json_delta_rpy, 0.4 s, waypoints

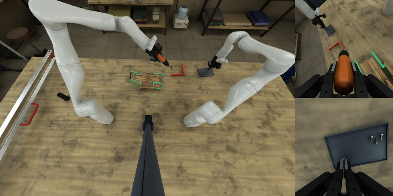R 586 -599 36, -2 0 -100, 14 99 0, 2. L 479 -72 252, 2 -69 -73, -84 39 -39, 33. Camera -101 2 803, 41 1 -91, 3 -100 0

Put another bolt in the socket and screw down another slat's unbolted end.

{"right": {"position": {"x": -27.3, "y": 92.4, "z": 23.4}, "rotation": {"roll": 2.0, "pitch": 13.8, "yaw": -21.1}, "grip": 0.00}, "left": {"position": {"x": 0.2, "y": 0.2, "z": 1.2}, "rotation": {"roll": -0.2, "pitch": 0.0, "yaw": 0.0}, "grip": 0.27}}
